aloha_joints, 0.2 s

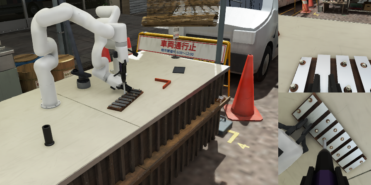R joints 25 3 22 116 -2 60 -14, 392 21 212, 1 0 -100, 88 -47 1, 28. L joints 76 21 -6 148 -90 65 168, 359 91 41, 90 24 -37, 26 -97 0, 13. Camera 1492 -1143 757, -58 70 -41, 78 63 -3
[1.327, 0.361, -0.106, 2.590, -1.563, 1.142, 2.938, 0.15, 0.436, 0.059, 0.388, 2.026, -0.034, 1.053, -0.240, 0.32]

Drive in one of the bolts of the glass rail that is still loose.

[1.320, 0.373, -0.108, 2.591, -1.577, 1.120, 2.949, 0.15, 0.439, 0.061, 0.394, 2.003, -0.035, 1.074, -0.283, 0.00]
